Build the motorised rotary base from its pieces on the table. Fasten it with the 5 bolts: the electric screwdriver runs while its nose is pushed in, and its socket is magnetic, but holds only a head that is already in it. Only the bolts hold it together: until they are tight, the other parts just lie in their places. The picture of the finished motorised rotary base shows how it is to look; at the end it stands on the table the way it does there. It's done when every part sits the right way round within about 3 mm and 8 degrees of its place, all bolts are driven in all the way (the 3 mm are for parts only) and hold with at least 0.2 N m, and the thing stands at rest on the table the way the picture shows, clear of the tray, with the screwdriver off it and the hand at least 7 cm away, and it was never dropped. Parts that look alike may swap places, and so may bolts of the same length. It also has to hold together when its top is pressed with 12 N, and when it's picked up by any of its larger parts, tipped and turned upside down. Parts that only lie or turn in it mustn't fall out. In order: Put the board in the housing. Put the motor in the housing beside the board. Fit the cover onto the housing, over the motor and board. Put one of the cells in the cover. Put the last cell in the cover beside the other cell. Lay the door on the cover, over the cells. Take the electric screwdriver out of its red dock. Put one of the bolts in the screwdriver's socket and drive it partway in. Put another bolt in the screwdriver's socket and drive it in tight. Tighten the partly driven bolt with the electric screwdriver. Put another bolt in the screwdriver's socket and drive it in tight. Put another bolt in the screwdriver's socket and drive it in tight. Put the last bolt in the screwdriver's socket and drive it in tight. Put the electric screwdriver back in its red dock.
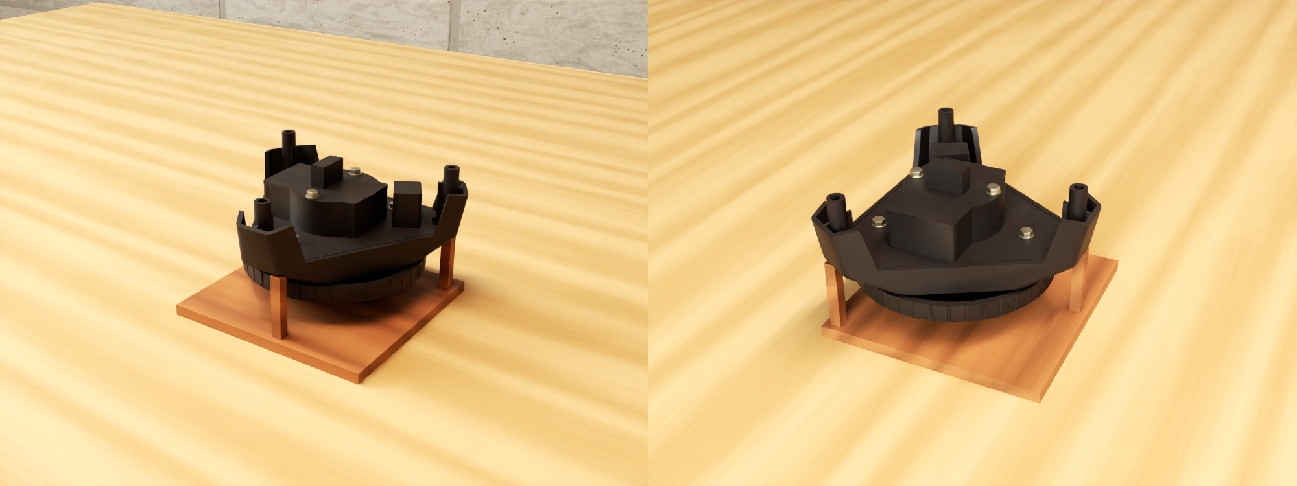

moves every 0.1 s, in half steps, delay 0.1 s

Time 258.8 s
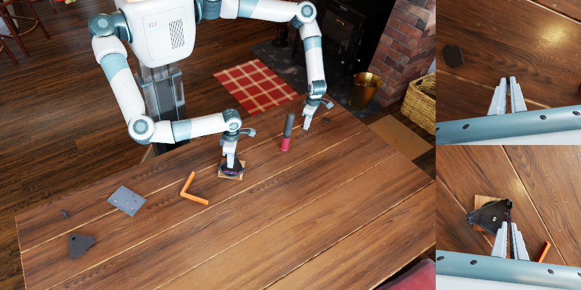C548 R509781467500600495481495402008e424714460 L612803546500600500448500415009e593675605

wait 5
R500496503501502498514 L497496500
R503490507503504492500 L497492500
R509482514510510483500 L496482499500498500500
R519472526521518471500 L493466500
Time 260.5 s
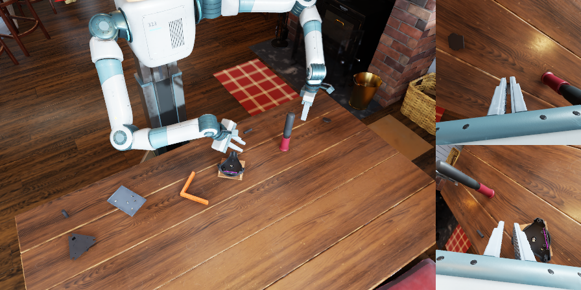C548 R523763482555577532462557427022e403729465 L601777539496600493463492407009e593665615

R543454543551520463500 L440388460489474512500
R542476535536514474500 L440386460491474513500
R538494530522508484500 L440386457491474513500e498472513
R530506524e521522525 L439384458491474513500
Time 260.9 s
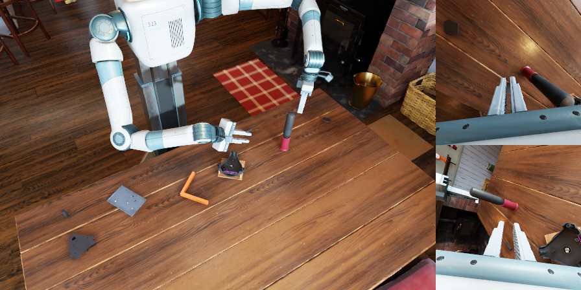C548 R530757489572555543469581450022e399739474 L592759532492599486478484404009e593661620

R519508514 L439390458491472513500e498472506
R509506509e514512508 L436404459491472513500
L432424454490470515500e503478490
Re506506499 L426454452490470517500
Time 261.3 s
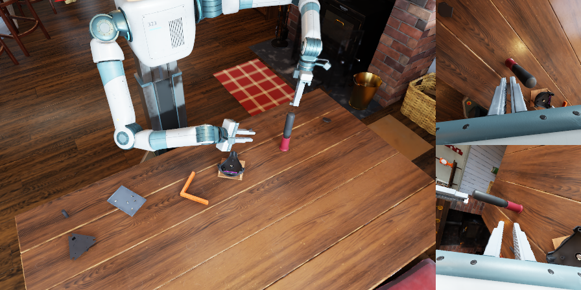C548 R533758491574551544470583453022e401741477 L583742525488597479495478403009e592657622

L424476448489468519500e504492474
Re505506496 L424498448490468520500
L425512446490468520500e506500465
L420532447489468522500
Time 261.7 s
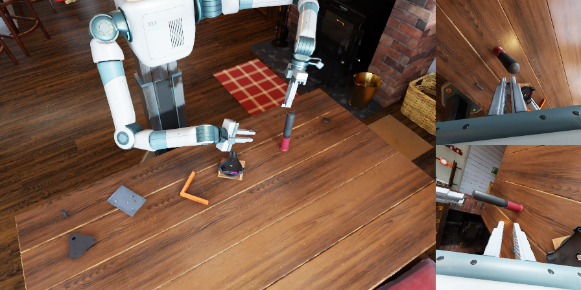C548 R533758491574551544470583453022e402741478 L571739517483594471515474405009e593656619

L419546444489466522500
L415564444490464525500
L415572444491466526500
L416576445491466526500e504540436
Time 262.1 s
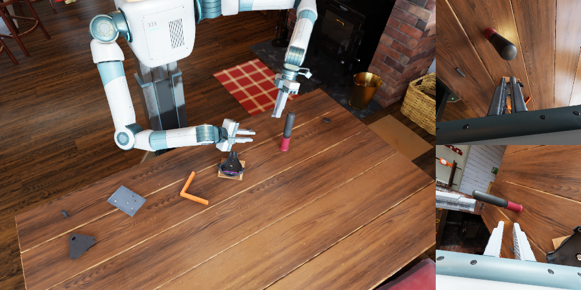C548 R533758491574551544470583453022e402742477 L559747508478590463536472411009e594659612

L420574447491468526500
L425572451493470524500
L433564459493476520500
L451550472494484515500
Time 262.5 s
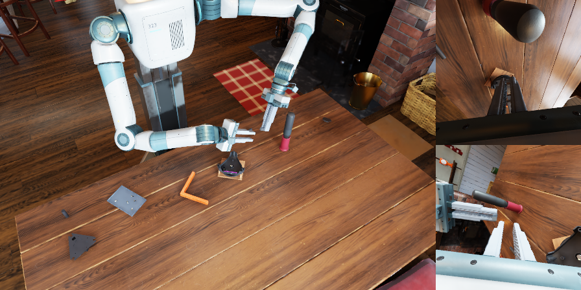C548 R533758491574551544470583453022e402743477 L546759499473585455555475420009e594666602

L470532483496490509500
L485516494
hold
hold
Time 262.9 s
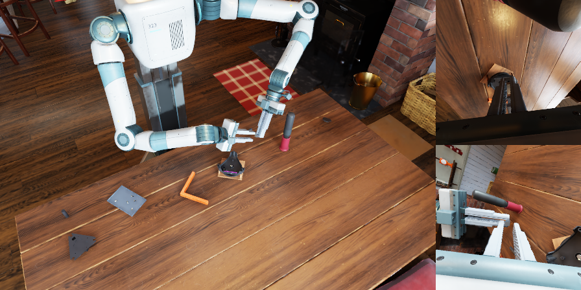C548 R533758491574551544470583453022e402743477 L542765496471583452560477424009e594671598

hold
hold
L497498500
hold
hold
L497498500
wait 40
R499498502
R500500503
R505502503
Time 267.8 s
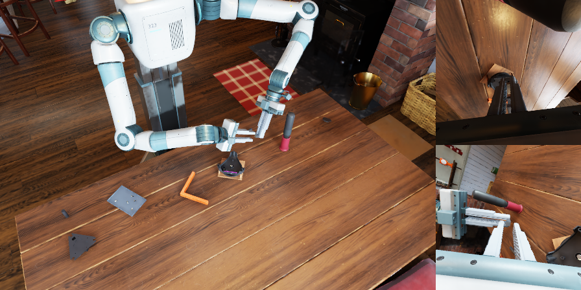C548 R533758491574551544470583453022e402743477 L542765496471583452561477424009e594672598

R511506505497500500500
R514508508
R517510510497498500500
R517510510
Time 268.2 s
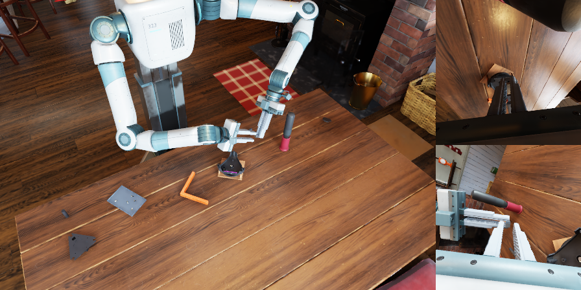C548 R535759492574552543470582452022e403743477 L542765496471583452561477424009e594672598

R516510512
R515510510
R509506509
R505504506
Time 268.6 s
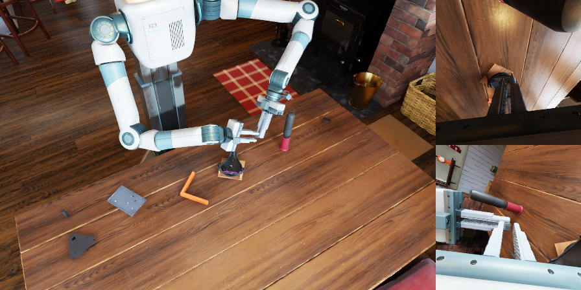C548 R538761493573552544470582451022e406743479 L542765496471583452561477424009e594672598

hold
hold
hold
hold
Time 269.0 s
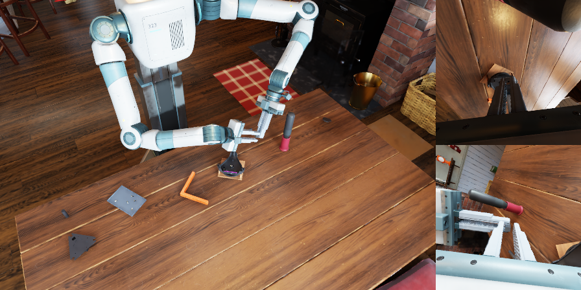C548 R539762494573552543470582451022e407743479 L542765496471583452561477424009e594672598

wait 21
R497498500498500499478
hold
hold
R497498500
hold
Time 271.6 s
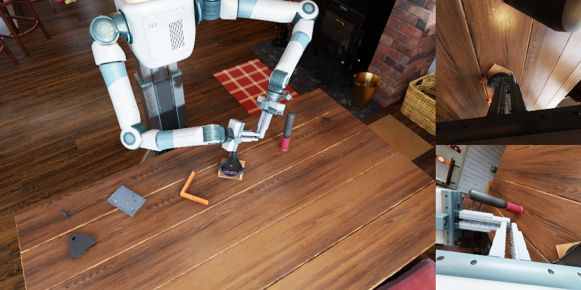C548 R539762494573552543471582451011e407743479 L542765496471582451561477424009e594672598

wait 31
L497498500500500500514
L497498500500500500511
hold
hold
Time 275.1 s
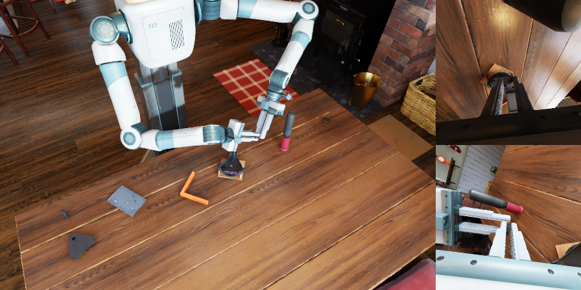C548 R539762494573552543471582451011e407743479 L542765496471582452561477424020e594672598

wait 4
L496496502
L498492506
L502484511
L508468520
L512458528500502497540
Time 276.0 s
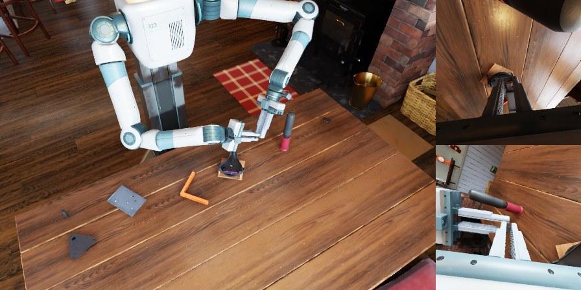C548 R539762494573552543471582451011e407743479 L542764496471582452561477424020e594671598

R491500499496498502500 L510464537501510491540e502472531
R485504494488494503500 L505482545501522481531
R471510486471488509500 L495514555504540471500
R459518478458480514500 L487542562505556459500
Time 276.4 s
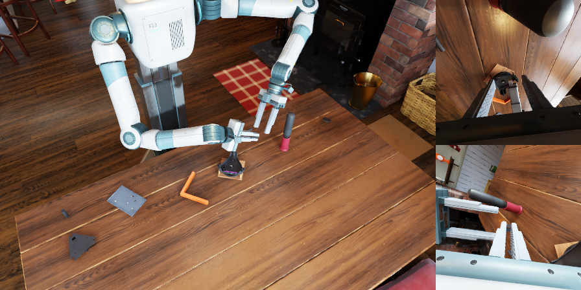C548 R539762494573553543470581450011e407742478 L544760501472583452558475422062e594668604

R447522472447470519500 L481560568507566456500e500500473
R437526467441462524500 L478566572508574454500
R432526464440458526500 L476568574510576455500
R429528461440454528500 L476570574513578458500
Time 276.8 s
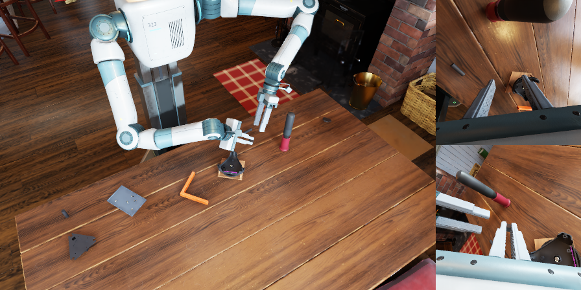C548 R531766490561570536473561426011e406735471 L542767512478591464520468407062e594667602

R426526459443450531500 L476570574515580459500
R426524459446448535500 L478570572517580463500e494528444
R425524461449446537500 L478568572518580468500e492540453
R426522462453446538500 L479564571518578471500e490546456
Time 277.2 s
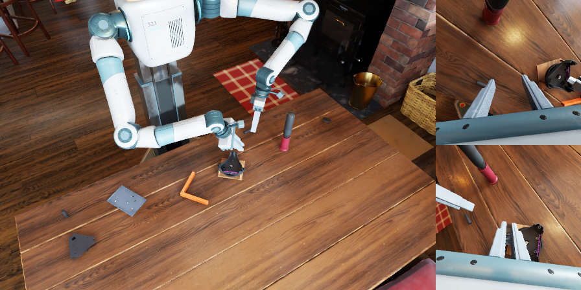C548 R520771483540588523489530405011e409724462 L538779524487597479471476408062e593670594

R426522462459446540500 L478562568520576475500
R431520463464446540500 L479560564521574478500e487550453
R440522467470454535500 L484550553519560484500
R453524473477462528500 L488538541514546488500
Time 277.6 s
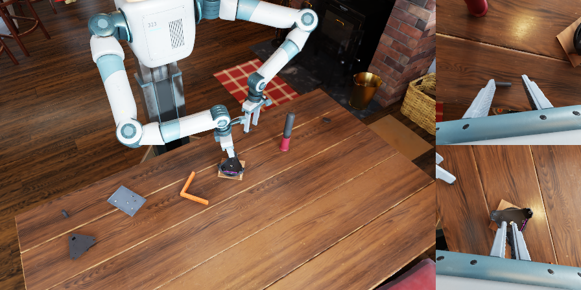C548 R509775477515598509516506401011e414715457 L535790535496600493432492428062e592677587

R467522484486476519500 L493520524
R480518490492486511500 L493508513505514496500
R490510497
hold
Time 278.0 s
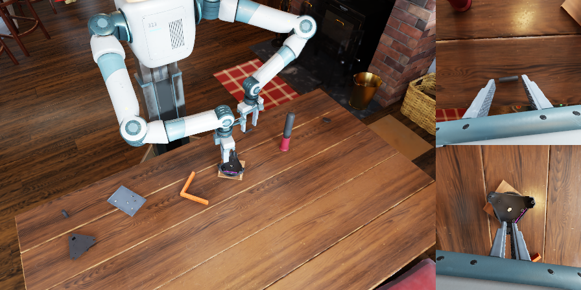C548 R503779474502600500532500405011e418711456 L534795540500600499418500442062e590682584

L497498500500500500500
hold
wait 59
R497500500
R497502500499500502500
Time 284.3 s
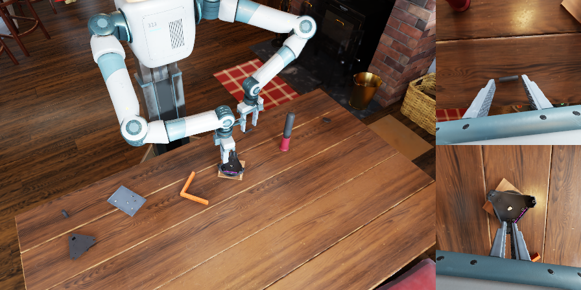C548 R502780473501600500533499406011e418711456 L534795540500600500418500443062e590681583

R497508500
R499514502
R497522500499500502500
R497530500
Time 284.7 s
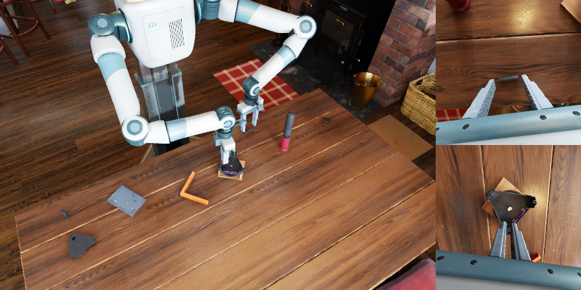C548 R502781473500600499533499406011e419711456 L534795540500600500418500443062e590681583

R497534500
R497534500
R497530500
R497522500500500500500
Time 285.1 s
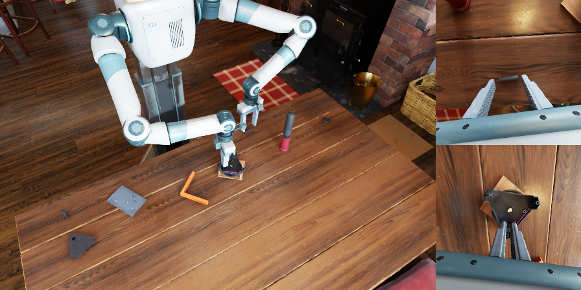C548 R502787473499600499533499406011e419714458 L534795540500600500418500443062e590681583

hold
R499506502
hold
hold
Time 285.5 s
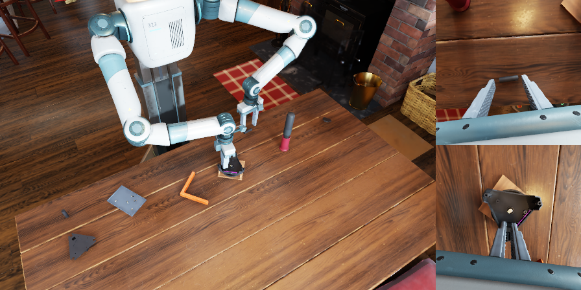C548 R502789473499600499533499406011e419715458 L534795540500600500418500443062e590681583

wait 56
R497498500
R497500500
R497502500
R497504500
R499504502
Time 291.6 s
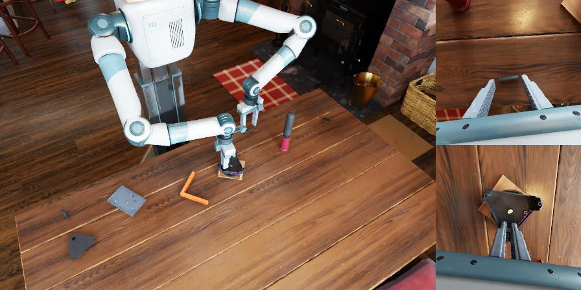C548 R502790473499600499533499406011e420715459 L534795540500600500418500443062e590681583

R499504502
R498504503
R498504503
R496504502
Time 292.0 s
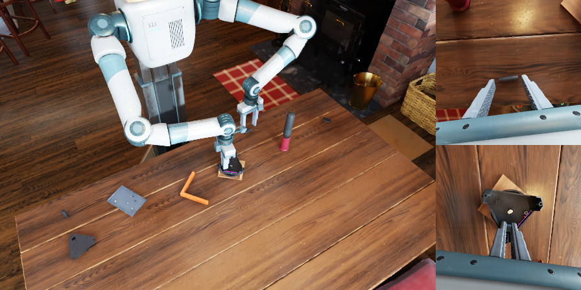C548 R502791473499600499533499406011e420715459 L534795540500600500418500443062e590681583

R494504501
R496504499
R496504499
R497504498
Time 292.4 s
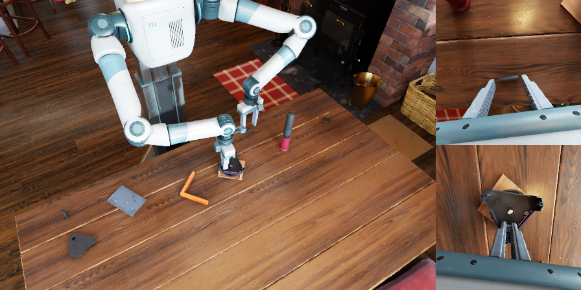C548 R502791474499600499533499406011e419716459 L534795540500600500418500443062e590681583

hold
R500504497
R501502498
R500502500
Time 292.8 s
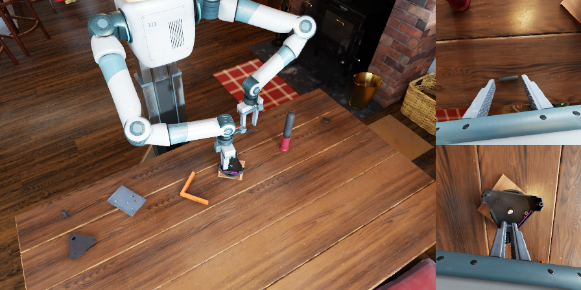C548 R502791473499600499533500406011e420716459 L534795540500600500418500443062e590681583

R500502503
R498502503
hold
R495502504
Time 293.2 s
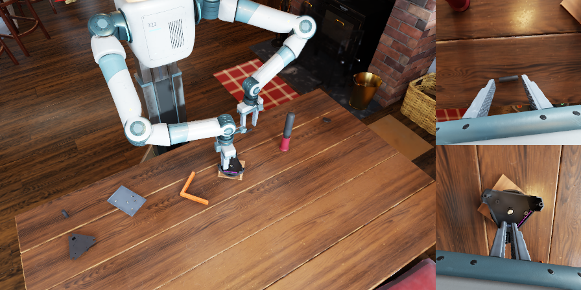C548 R502791473499600499533499406011e420715459 L534795540500600500418500443062e590682583

R494502501
R493502500
R494502498
R495502497
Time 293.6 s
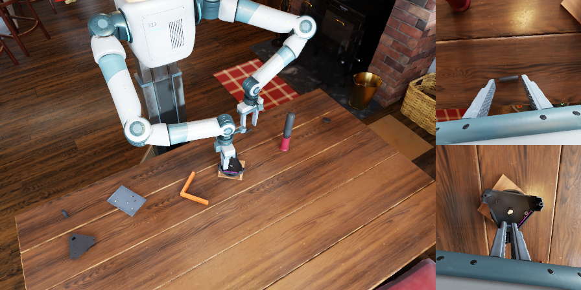C548 R502791474499600499533499406011e419716459 L534795540500600500418500443062e590681583

R497502498
R497504500
hold
hold
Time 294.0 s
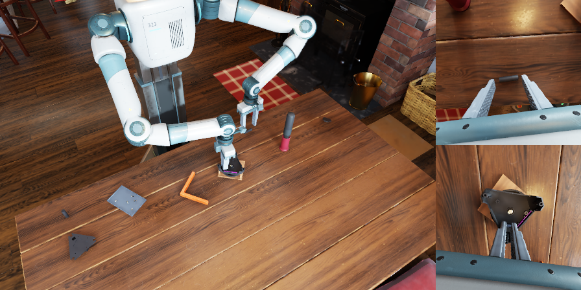C548 R502791473499600499533499406011e419716459 L534795540500600500418500443062e590681583

hold
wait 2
Re510468483
hold
hold
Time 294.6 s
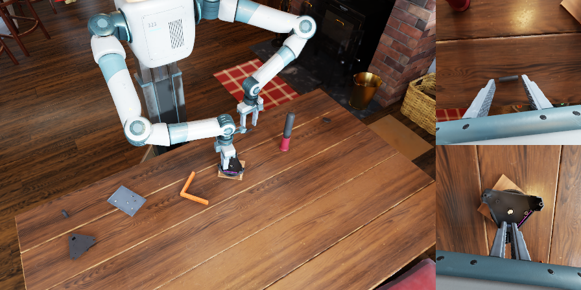C548 R502791473499600499533499406011e420714458 L534795540500600500418500443062e590682583

hold
hold
hold
hold
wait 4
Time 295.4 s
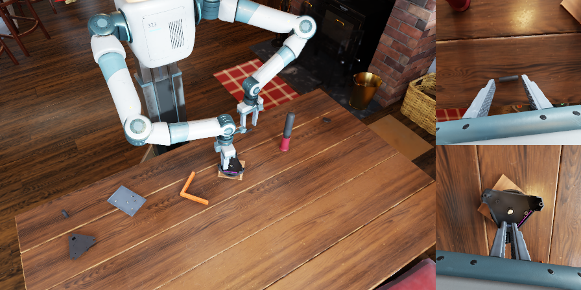C548 R502791473499600499533499406011e421711457 L534795540500600500418500443062e590682583

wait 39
R497502500500500500515
R497502500500500500505
hold
R498498499
hold
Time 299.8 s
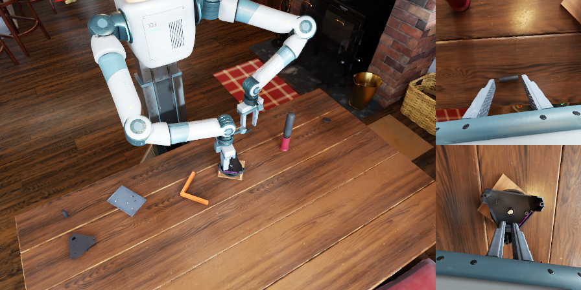C548 R502792473499600499533500406016e421711457 L534795540500600500418500443062e590682583

hold
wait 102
R497492500
R497484500
R497466500
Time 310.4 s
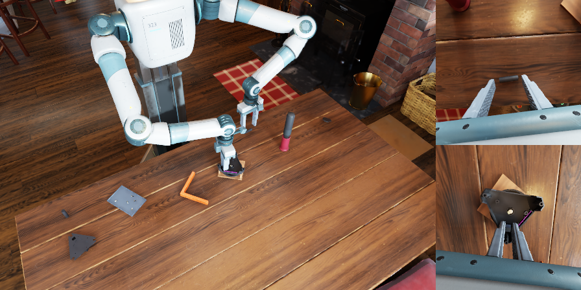C548 R502791473499600499533499406016e421711457 L534795540500600500418500443062e590682583

R496452499500500500540
R481446492500506500540
R462450480500512500540
R436462462500520500540
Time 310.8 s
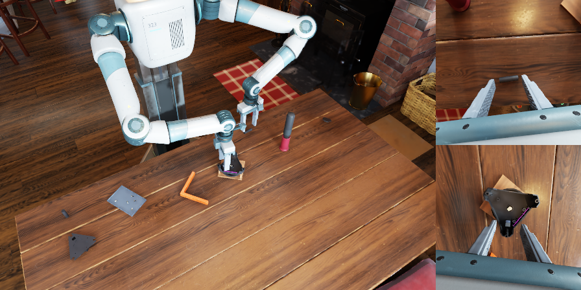C548 R502786473499600499532499405056e420708455 L534795540500600500418500443062e590682583

R415478447500526500540
R399492438500530500520
R393500436502532501500
R391504436502532501500
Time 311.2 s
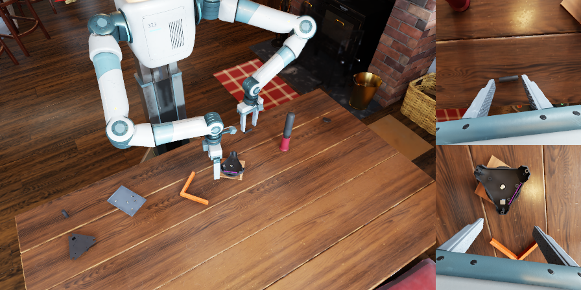C548 R488781464499600499517499402116e408706449 L534795540500600500418500443062e590682583

R387506434502534501500
R384506432500534500500
R383506430500536500500
R383506430500536500500
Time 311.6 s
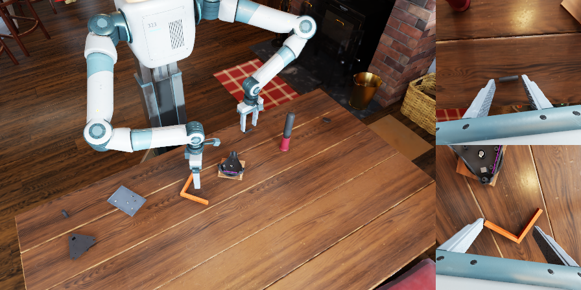C548 R473782455499600500501500400116e389706446 L534795540500600500418500443062e590682584

R383506430500536500500
R384506429500536500500
R384508429500536503500
R384508429500536503500
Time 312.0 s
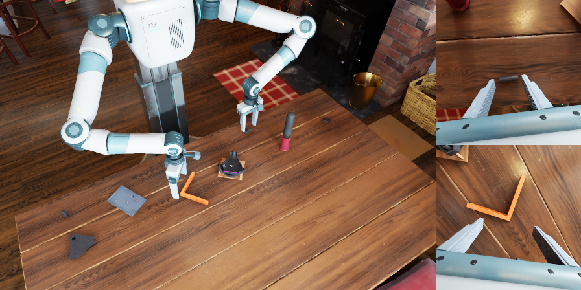C548 R452784442499600500478500402116e370704446 L534795540500600500418500443062e590682584

R385506427499536502500
R384506429500536500500
R384508429500534500500
R384508429500534500500
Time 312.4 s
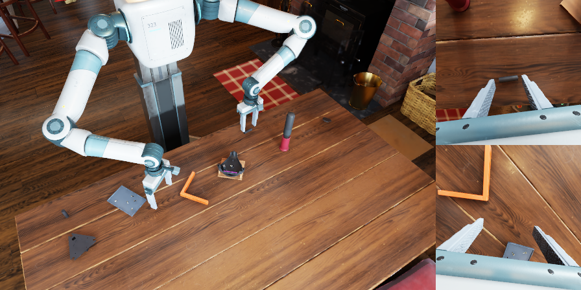C548 R433785430498600501459500409116e355701448 L534795540500600500418500443062e590682584

R382508428499534502500
R384508429499536502500
R384508429499536502500
R385508430499536502500
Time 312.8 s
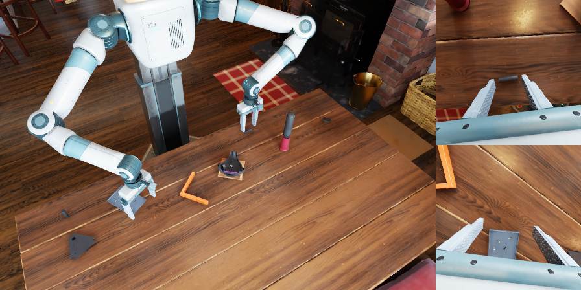C548 R415787418498600501442500419116e342698451 L534795540500600500418500443062e590682584

R386506433499534502500
R390506433499534502500
R393504436499532502500
R395506434497534500500
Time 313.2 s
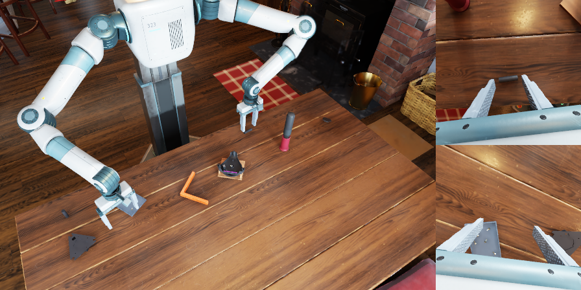C548 R396788407497600502427499432116e334695454 L534795540500600500418500443062e590682584

R390508433497534500500
R390512433499534502500e488490503
R390516433499534502500
R393518436499532502500
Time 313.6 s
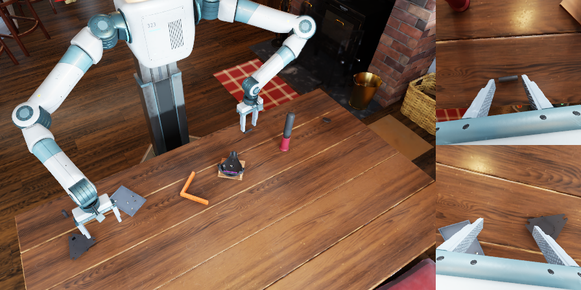C548 R379790396498600502415499447116e329694456 L534795540500600500418500443062e590682584

R398520439499530502500
R417516451499526502500
R438512463499520502500
R464506479
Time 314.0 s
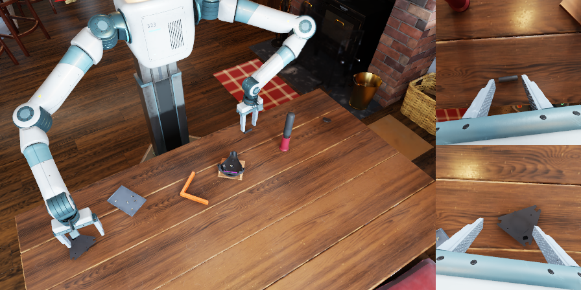C548 R364793386498600503408499461116e330694456 L534795540500600500418500443062e590682584

hold
hold
hold
hold
hold
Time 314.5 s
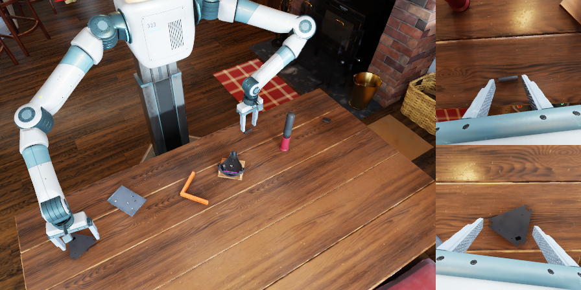C548 R360794384497600502407498464116e331695455 L534795540500600500418500443062e590682584

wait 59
R499498502
R498502503
R498504503498500499500
R498508503
R497508505
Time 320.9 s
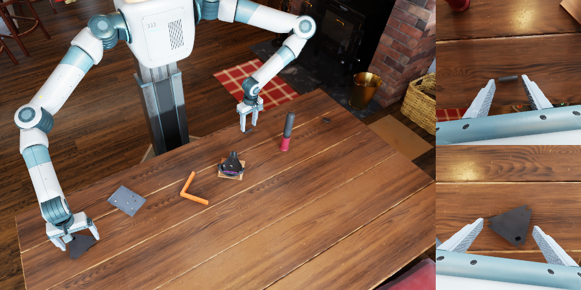C548 R360795384497600502407498464116e331695455 L534795540500600500418500443062e590682584

R497510505
R499510504
R499512504
R500512503497498500500
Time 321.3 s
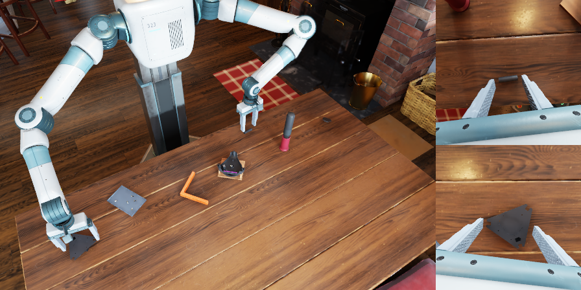C548 R360797384498600502407498464116e331696456 L534795540500600500418500443062e590682584

R499512502
R499510502
R498508503500500500500
R498506503
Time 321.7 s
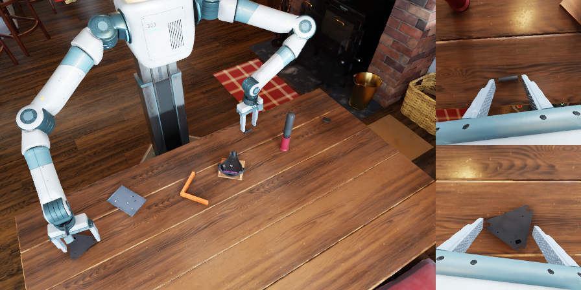C548 R360799384498600501407498464116e332697456 L534795540500600500418500443062e590682584

hold
R500500503
hold
hold
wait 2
